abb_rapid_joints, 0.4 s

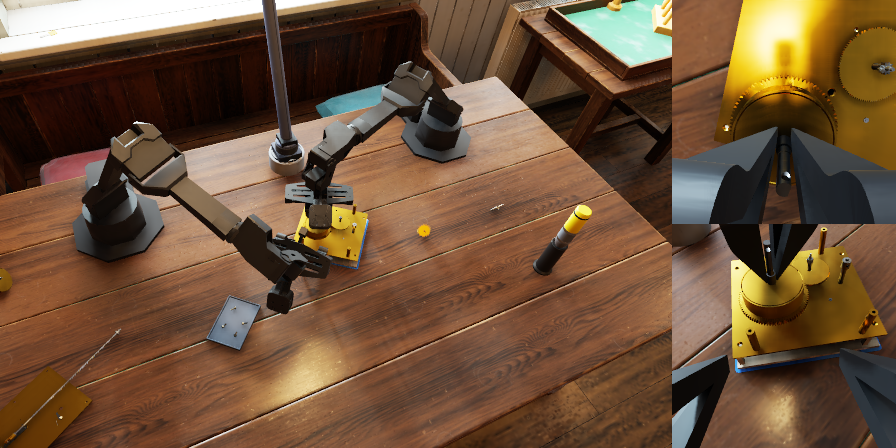R joints 33 33 75 46 88 -113, 369 -98 117, -54 51 -68, 68 73 0, 60. L joints 65 45 44 0 90 -138, 291 -36 97, 0 -1 -100, 39 92 -1, 7. Camera 937 -359 1001, -54 31 -78, 42 91 7
T_ROB_R: MoveAbsJ [32.8,32.8,75.3,45.7,87.6,-112.8], vmax, fine, tool0;
T_ROB_R: g_MoveTo 60.0;
T_ROB_L: MoveAbsJ [65.4,45.2,44.2,0.1,90.2,-137.8], vmax, fine, tool0;
T_ROB_L: g_MoveTo 7.3;

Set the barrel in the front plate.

T_ROB_R: g_MoveTo 60.2;
T_ROB_L: MoveAbsJ [65.3,45.2,44.7,0.0,89.8,-137.8], vmax, fine, tool0;
T_ROB_L: g_MoveTo 0.0;
